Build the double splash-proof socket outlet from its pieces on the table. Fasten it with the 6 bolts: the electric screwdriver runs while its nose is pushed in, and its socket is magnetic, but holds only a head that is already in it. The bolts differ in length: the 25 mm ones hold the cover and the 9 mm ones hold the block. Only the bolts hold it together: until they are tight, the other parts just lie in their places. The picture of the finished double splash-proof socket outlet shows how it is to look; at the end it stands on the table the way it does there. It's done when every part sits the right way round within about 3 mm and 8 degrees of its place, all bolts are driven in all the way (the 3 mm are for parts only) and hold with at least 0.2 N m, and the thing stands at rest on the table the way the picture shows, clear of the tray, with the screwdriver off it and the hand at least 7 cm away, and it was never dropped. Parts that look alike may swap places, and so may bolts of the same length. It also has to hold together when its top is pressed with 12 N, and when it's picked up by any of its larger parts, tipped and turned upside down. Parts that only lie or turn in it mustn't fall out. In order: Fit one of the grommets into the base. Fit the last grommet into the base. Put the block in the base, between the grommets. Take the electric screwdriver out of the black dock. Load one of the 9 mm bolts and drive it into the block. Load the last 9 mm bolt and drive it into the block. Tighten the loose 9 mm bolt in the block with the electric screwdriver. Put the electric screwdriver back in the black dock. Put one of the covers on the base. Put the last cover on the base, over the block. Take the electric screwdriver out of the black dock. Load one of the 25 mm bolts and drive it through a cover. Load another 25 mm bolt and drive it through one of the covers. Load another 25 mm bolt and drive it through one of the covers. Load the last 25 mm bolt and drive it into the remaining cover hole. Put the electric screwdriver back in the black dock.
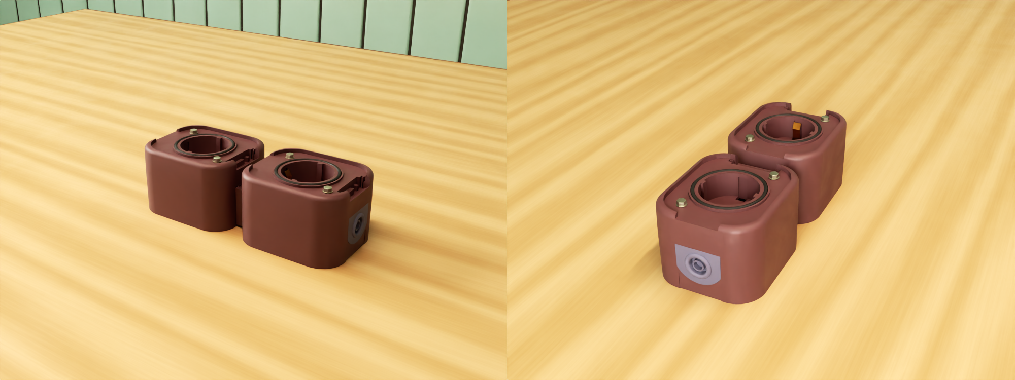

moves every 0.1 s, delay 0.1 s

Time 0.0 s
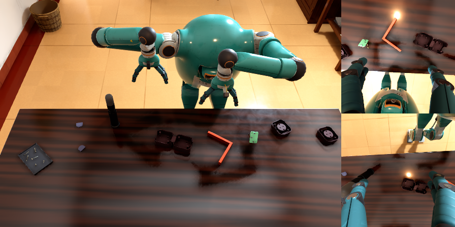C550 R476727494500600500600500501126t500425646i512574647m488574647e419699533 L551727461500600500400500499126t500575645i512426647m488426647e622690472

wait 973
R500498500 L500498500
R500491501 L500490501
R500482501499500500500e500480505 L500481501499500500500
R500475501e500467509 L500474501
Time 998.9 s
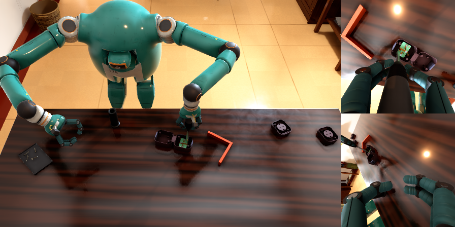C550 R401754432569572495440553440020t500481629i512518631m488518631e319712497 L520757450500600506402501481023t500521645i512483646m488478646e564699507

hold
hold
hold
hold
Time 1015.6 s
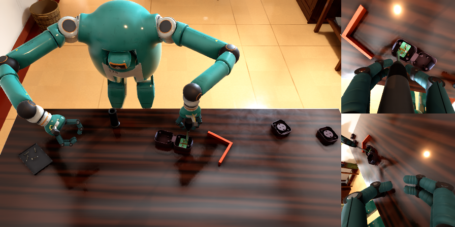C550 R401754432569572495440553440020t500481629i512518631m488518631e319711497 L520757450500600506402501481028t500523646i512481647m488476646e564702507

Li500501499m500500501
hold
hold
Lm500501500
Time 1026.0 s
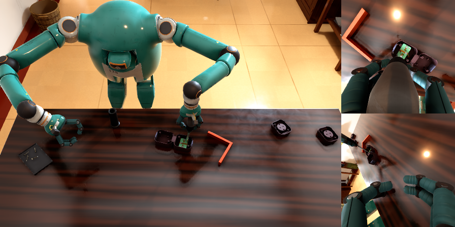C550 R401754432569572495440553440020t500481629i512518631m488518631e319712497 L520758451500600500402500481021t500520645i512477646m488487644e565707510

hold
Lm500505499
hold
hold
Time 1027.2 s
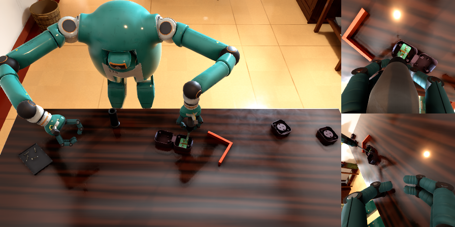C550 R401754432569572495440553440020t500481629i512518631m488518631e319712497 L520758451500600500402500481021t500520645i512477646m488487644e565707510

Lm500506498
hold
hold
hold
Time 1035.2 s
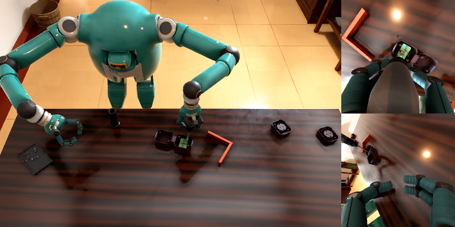C550 R401754432569572495440553440020t500481629i512518631m488518631e319712497 L520758451500600500402500481021t500520645i512477646m488487644e565707510

hold
hold
hold
hold
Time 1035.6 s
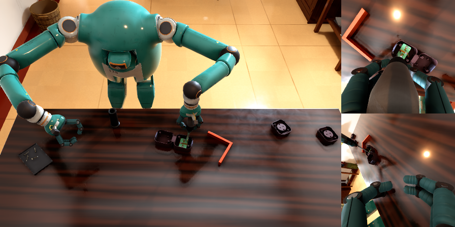C550 R401754432569572495440553440020t500481629i512518631m488518631e319712497 L520758451500600500402500481021t500520645i512477646m488487644e565707510

hold
hold
hold
hold
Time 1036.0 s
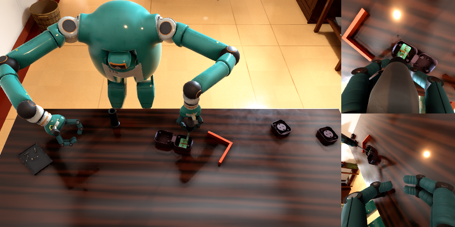C550 R401754432569572495440553440020t500481629i512518631m488518631e319712497 L520758451500600500402500481021t500520645i512477646m488487644e565707510

hold
hold
hold
hold
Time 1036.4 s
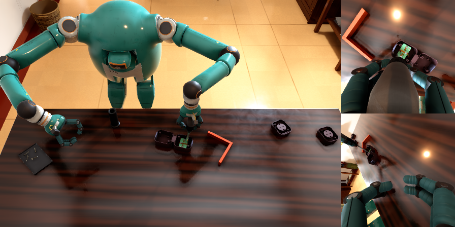C550 R401754432569572495440553440020t500481629i512518631m488518631e319712497 L520758451500600500402500481021t500520645i512477646m488487644e565707510

hold
Li500520492
hold
hold
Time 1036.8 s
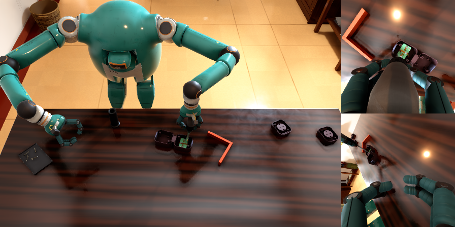C550 R401754432569572495440553440020t500481629i512518631m488518631e319712497 L520758451500600500402500481021t500520645i512477646m488487644e565707510

hold
hold
hold
hold
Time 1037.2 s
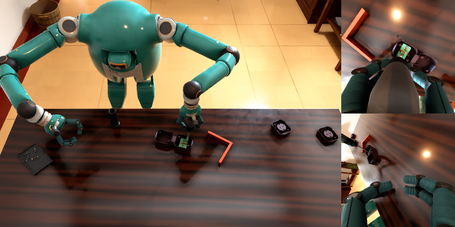C550 R401754432569572495440553440020t500481629i512518631m488518631e319712497 L520758451500600500402500481021t500520645i512477646m488487644e565707510

hold
hold
hold
hold
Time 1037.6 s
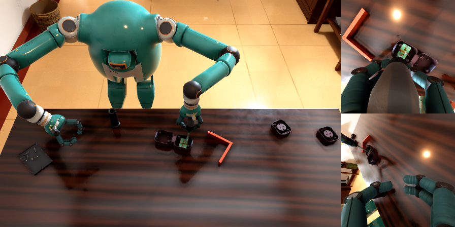C550 R401754432569572495440553440020t500481629i512518631m488518631e319712497 L520758451500600500402500481021t500520645i512477646m488487644e565707510

hold
hold
hold
hold
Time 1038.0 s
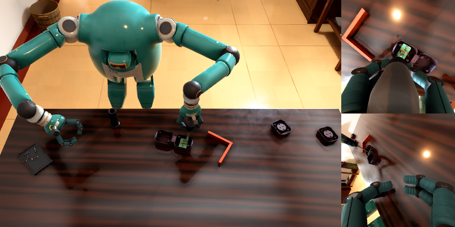C550 R401754432569572495440553440020t500481629i512518631m488518631e319712497 L520758451500600500402500481021t500520645i512477646m488487644e565707510

hold
hold
hold
hold
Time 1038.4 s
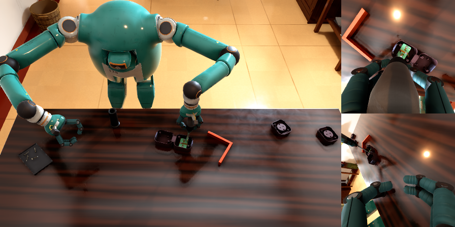C550 R401754432569572495440553440020t500481629i512518631m488518631e319712497 L520758451500600500402500481021t500520645i512477646m488487644e565707510

hold
hold
hold
hold
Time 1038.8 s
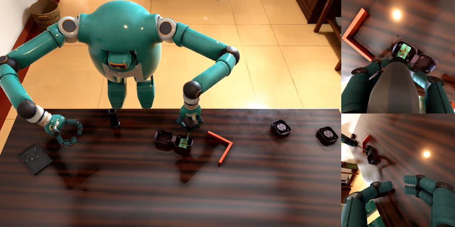C550 R401754432569572495440553440020t500481629i512518631m488518631e319712497 L520758451500600500402500481021t500520645i512477646m488487644e565707510

hold
hold
hold
hold
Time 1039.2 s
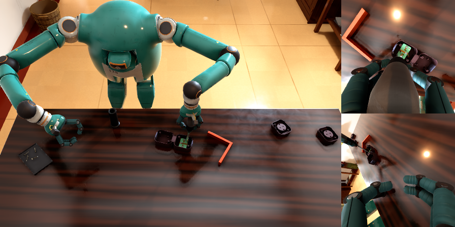C550 R401754432569572495440553440020t500481629i512518631m488518631e319712497 L520758451500600500402500481021t500520645i512477646m488487644e565707510

hold
hold
hold
hold
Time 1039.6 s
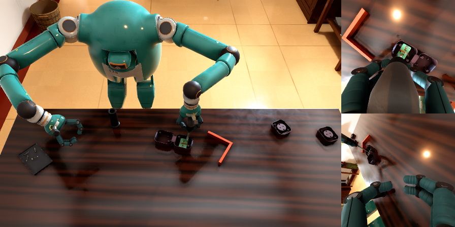C550 R401754432569572495440553440020t500481629i512518631m488518631e319712497 L520758451500600500402500481021t500520645i512477646m488487644e565707510

hold
hold
hold
hold
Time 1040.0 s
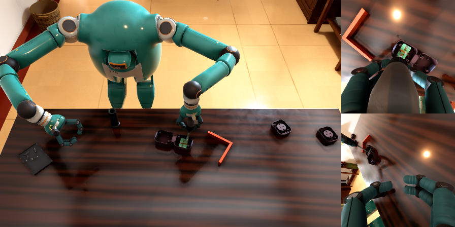C550 R401754432569572495440553440020t500481629i512518631m488518631e319712497 L520758451500600500402500481021t500520645i512477646m488487644e565707510

hold
hold
hold
hold
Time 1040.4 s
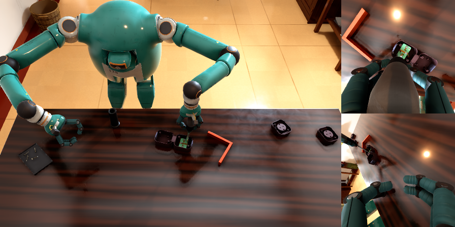C550 R401754432569572495440553440020t500481629i512518631m488518631e319712497 L520758451500600500402500481021t500520645i512477646m488487644e565707510

hold
hold
hold
hold
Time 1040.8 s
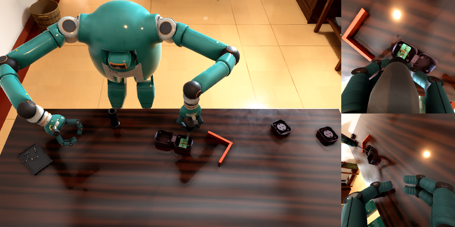C550 R401754432569572495440553440020t500481629i512518631m488518631e319712497 L520758451500600500402500481021t500520645i512477646m488487644e565707510

Lm500504499
hold
hold
Li500521492
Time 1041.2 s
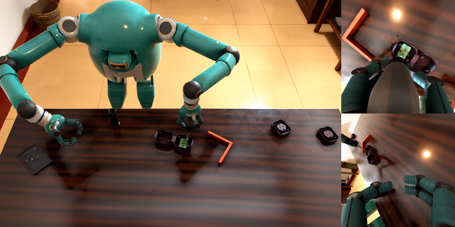C550 R401754432569572495440553440020t500481629i512518631m488518631e319712497 L520758451500600500402500481021t500520645i512477646m488487645e565707510

hold
hold
hold
Lm500505498
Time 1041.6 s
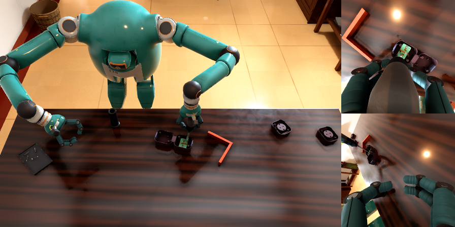C550 R401754432569572495440553440020t500481629i512518631m488518631e319712497 L520758451500600500402500481021t500520645i512477646m488487645e565707510

hold
hold
hold
hold
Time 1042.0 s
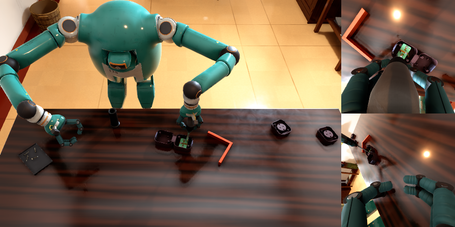C550 R401754432569572495440553440020t500481629i512518631m488518631e319712497 L520758451500600500402500481021t500520645i512477646m488487644e565707510

hold
hold
hold
hold
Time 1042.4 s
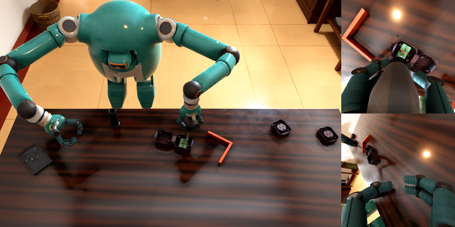C550 R401754432569572495440553440020t500481629i512518631m488518631e319712497 L520758451500600500402500481021t500520645i512477646m488487644e565707510

hold
hold
hold
hold
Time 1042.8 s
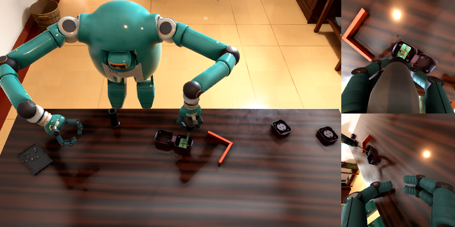C550 R401754432569572495440553440020t500481629i512518631m488518631e319712497 L520758451500600500402500481021t500520645i512477646m488487644e565707510

hold
hold
hold
hold
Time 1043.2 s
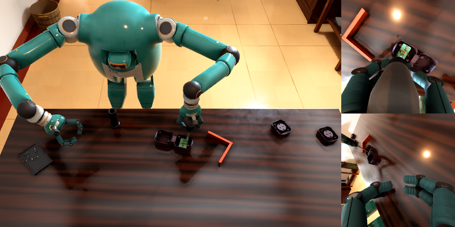C550 R401754432569572495440553440020t500481629i512518631m488518631e319712497 L520758451500600500402500481021t500520645i512477646m488487644e565707510

hold
hold
hold
Lm500504499
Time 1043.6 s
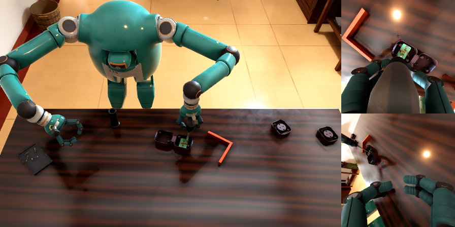C550 R401754432569572495440553440020t500481629i512518631m488518631e319712497 L520758451500600500402500481021t500520645i512477646m488487644e565707510

hold
hold
hold
hold
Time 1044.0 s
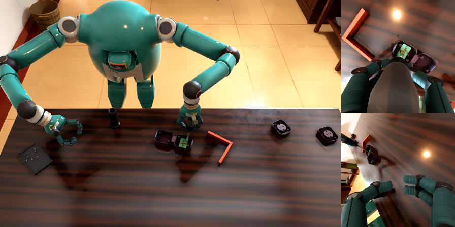C550 R401754432569572495440553440020t500481629i512518631m488518631e319712497 L520758451500600500402500481021t500520645i512477646m488487645e565707510

hold
hold
hold
hold
